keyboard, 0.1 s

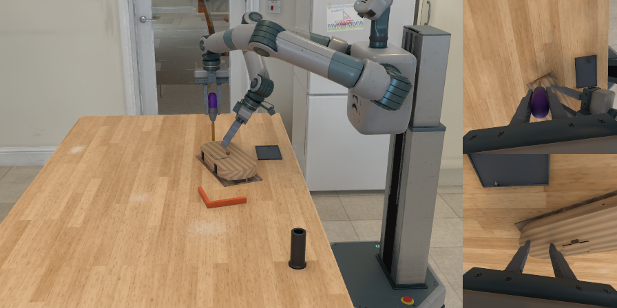R -28 725 2008, -53 85 7, -13 0 -99, 50. L -79 621 2061, 0 100 0, 100 0 4, 34. Base. Camera 1562, 0 36 93, 100 1 0

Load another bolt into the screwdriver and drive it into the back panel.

L> d1 r1 x10
